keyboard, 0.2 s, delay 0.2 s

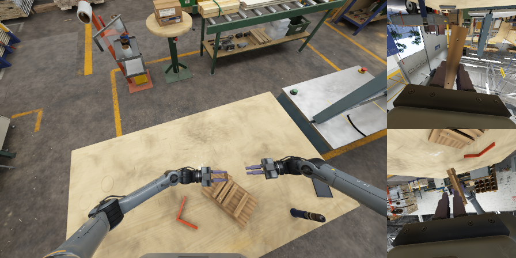R 289 706 100, -93 36 -5, 3 -4 -100, 14. L 164 715 74, 100 -9 0, -2 -19 98, 28. Base. Head 0 64. Camera 929, 0 90 44, 100 0 0

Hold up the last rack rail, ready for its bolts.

R> d36 f26 w13 l7 L> d7 f17 w1 i12 e1 j4 x28
